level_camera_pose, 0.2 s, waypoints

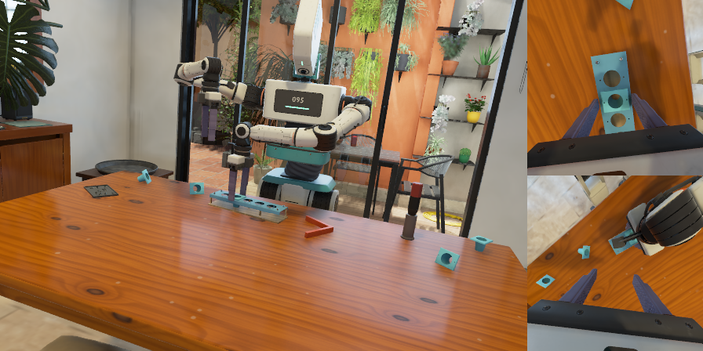R -193 222 1484, 0 100 0, 42 0 -91, 84. L -62 445 1474, -3 100 1, 46 0 89, 76. Base. Camera 500, 2 23 97, 100 -10 0
R452555621500600500542500409084 L485611618497600501546500589076 B500500500

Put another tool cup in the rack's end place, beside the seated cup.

L485610618
